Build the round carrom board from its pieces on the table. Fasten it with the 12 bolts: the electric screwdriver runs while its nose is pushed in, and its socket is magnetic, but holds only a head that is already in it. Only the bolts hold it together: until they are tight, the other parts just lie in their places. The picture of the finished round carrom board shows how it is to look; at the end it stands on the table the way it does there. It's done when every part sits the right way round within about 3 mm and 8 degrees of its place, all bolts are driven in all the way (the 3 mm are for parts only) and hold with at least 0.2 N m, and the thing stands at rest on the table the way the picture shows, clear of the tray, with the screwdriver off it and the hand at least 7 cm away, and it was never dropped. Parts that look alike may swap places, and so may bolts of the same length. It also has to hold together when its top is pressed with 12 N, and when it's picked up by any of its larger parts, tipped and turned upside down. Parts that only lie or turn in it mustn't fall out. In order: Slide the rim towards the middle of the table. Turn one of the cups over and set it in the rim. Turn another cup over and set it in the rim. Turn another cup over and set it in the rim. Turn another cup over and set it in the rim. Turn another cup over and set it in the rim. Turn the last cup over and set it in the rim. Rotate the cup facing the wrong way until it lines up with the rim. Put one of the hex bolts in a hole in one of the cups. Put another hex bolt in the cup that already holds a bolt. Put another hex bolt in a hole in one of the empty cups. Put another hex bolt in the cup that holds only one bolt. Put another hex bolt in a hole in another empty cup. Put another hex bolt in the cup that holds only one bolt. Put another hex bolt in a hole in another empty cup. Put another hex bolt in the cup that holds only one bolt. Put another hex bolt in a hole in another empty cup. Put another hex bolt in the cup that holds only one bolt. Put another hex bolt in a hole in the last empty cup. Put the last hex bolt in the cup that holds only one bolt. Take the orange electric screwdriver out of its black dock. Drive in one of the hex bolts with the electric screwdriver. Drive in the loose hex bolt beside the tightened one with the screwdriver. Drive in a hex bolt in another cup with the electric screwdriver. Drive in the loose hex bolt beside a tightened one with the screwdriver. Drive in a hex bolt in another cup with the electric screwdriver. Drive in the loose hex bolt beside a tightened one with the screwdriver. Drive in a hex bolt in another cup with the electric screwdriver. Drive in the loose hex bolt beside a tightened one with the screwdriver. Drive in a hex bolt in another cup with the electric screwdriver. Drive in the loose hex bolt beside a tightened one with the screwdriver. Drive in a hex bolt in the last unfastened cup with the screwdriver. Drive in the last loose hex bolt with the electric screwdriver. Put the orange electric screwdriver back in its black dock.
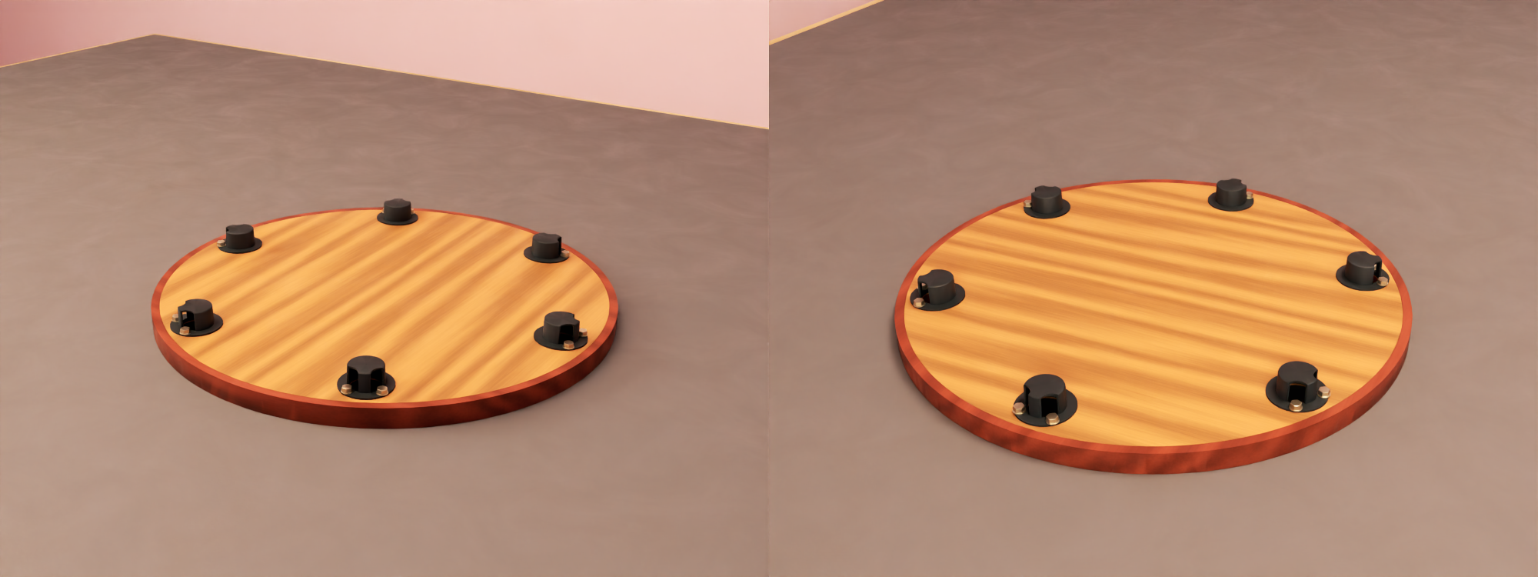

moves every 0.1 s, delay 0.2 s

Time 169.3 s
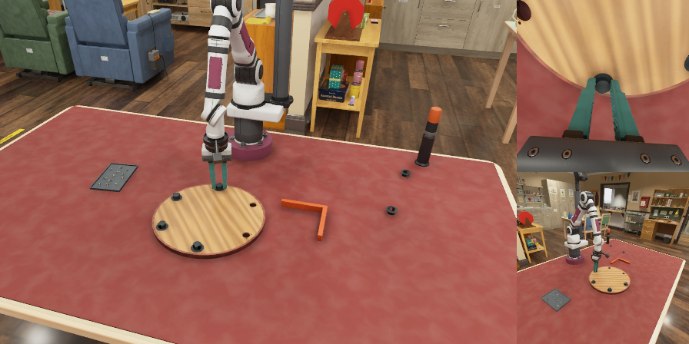C533 R473679502500600507400500497021

R500502498495500502500
R500502499496500501500
hold
R500502499499500500500
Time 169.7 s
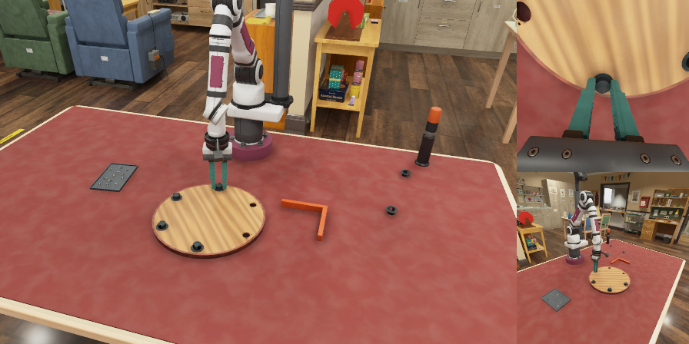C533 R473679502498600502400498498021

hold
hold
hold
hold
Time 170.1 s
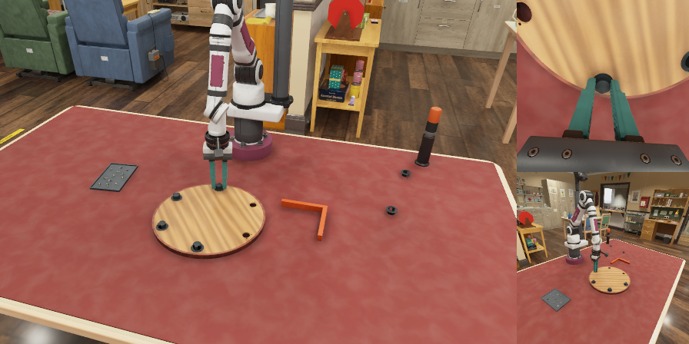C533 R473679502498600500400498497021

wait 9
R501501499498501499500
R501500499496501499500
R501500500495500498500
R500500500496500498500
R499501500
